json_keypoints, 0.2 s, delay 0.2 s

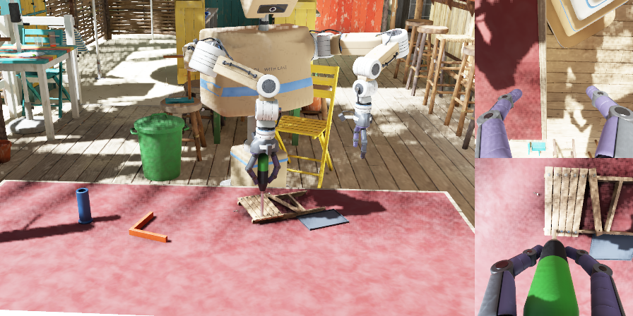R 431 -233 155, -2 -2 -100, 14 99 -2, 28, tips 0 -23 146, 0 22 146. L 345 236 151, 0 0 -100, -89 45 0, 100, tips 0 58 146, 0 -58 147. Base. Camera 1710 -998 828, -82 43 -37, 46 89 0
{"right": {"points": [433.6, -230.5, 275.0, 427.6, -256.6, 155.5, 434.1, -208.9, 154.5], "thumb": [0.0, -22.7, 145.5], "index": [0.0, 22.0, 145.8]}, "left": {"points": [344.6, 235.6, 271.2, 291.4, 262.6, 151.2, 398.1, 208.6, 151.3], "thumb": [0.0, 58.5, 146.4], "index": [0.0, -57.7, 146.9]}, "base": [0.0, 0.0, 0.000]}

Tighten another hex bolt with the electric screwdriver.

{"right": {"points": [395.4, -260.1, 274.1, 408.1, -265.0, 153.7, 412.3, -232.4, 157.4], "thumb": [0.0, 4.5, 133.2], "index": [0.0, -15.9, 125.4]}, "left": {"points": [344.7, 235.7, 271.1, 291.5, 262.8, 151.0, 398.3, 208.8, 151.1], "thumb": [0.0, 58.6, 146.4], "index": [0.0, -58.0, 146.9]}}
